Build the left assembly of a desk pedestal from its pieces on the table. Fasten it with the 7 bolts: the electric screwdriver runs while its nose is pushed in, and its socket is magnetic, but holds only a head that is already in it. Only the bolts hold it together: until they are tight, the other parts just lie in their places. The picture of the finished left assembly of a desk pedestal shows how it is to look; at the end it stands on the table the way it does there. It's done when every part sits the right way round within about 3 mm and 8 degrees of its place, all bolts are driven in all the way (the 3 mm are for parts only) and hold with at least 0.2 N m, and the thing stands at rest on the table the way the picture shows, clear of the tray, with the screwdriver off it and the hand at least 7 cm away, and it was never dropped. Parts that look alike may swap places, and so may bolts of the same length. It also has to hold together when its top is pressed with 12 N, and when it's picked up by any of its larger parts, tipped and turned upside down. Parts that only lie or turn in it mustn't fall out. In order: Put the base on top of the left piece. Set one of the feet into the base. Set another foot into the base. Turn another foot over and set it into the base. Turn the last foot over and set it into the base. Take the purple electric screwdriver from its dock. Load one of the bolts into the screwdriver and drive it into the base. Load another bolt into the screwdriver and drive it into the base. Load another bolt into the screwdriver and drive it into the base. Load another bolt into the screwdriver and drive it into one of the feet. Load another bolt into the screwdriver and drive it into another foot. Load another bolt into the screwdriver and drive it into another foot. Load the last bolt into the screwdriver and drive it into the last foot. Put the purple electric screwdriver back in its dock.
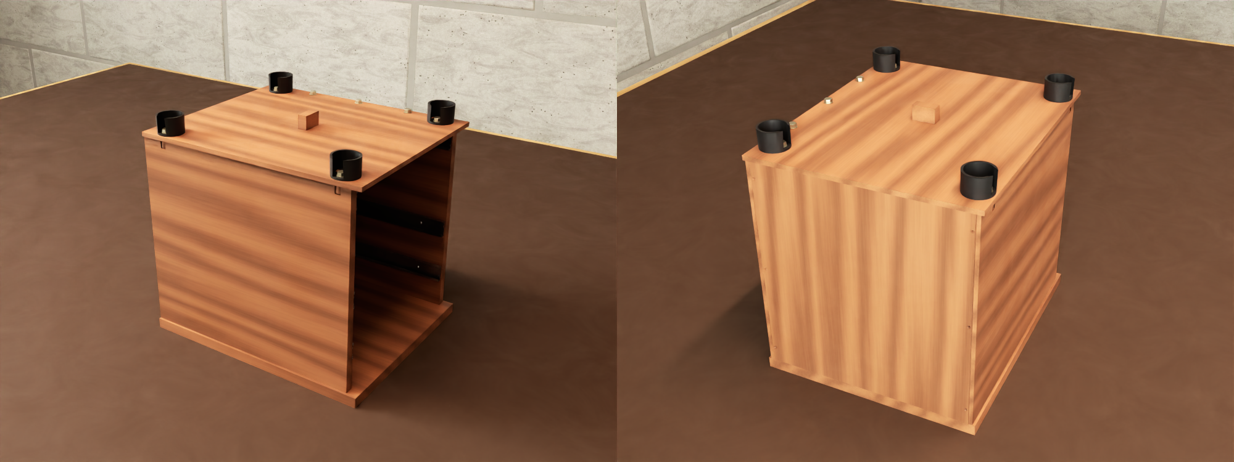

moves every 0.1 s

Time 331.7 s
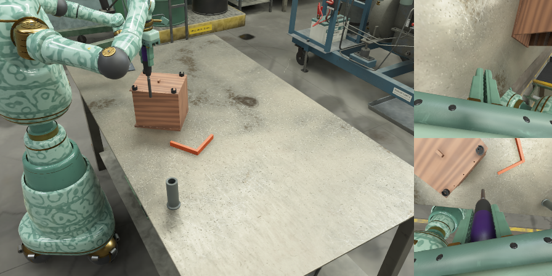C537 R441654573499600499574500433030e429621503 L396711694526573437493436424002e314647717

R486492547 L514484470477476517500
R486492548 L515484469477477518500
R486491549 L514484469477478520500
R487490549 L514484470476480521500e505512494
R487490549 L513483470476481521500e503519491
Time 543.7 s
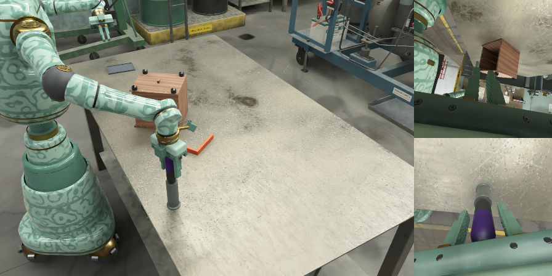C537 R468703476501600501574500433056e401621472 L375680690532556424592501539012e287649715

hold
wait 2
R500496500
R500488500
R499477501
R499466501
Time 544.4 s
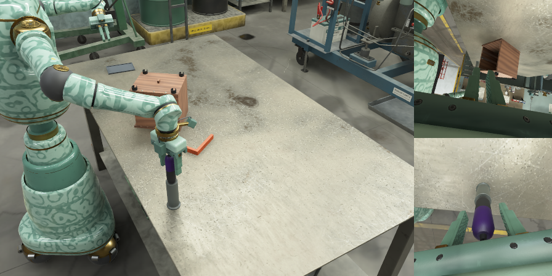C537 R468698476501600501574500433056e399620471 L375680690532556424592501539012e287649715

R500457500
R500453499
R500452499
R500455500
R500461500
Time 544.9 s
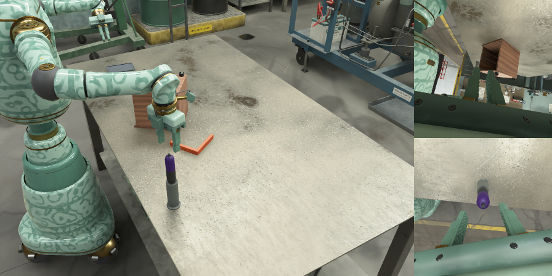C537 R468675476501600501574500433056e396618469 L375680690532556424592501539012e287649715

R499471500
R499481501
R500491501
hold
hold
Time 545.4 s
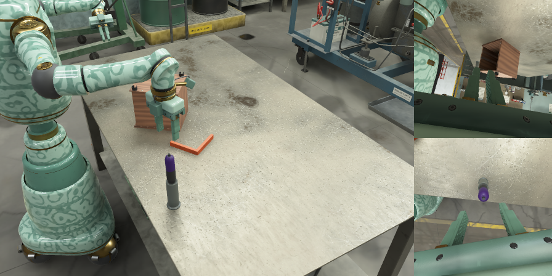C537 R468666476501600501574500433056e396617469 L375680690532556424592501539012e287649715

R499500500
hold
hold
hold
hold
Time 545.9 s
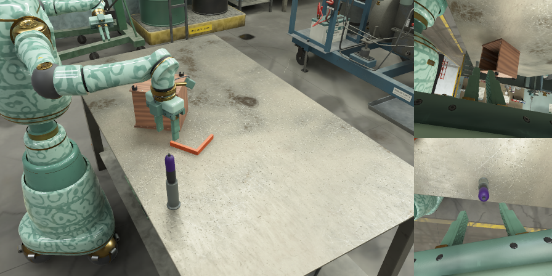C537 R468666476501600501574500433056e396617469 L375680690532556424592501539012e287649715

hold
hold
hold
hold
hold
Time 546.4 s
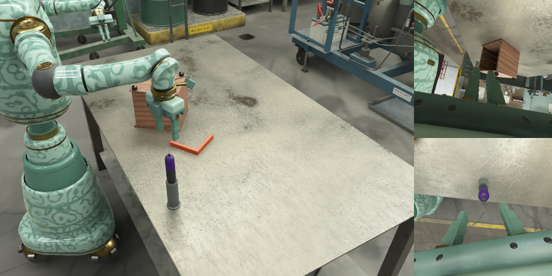C537 R468666476501600501574500433056e396617469 L375680690532556424592501539012e287649715

done
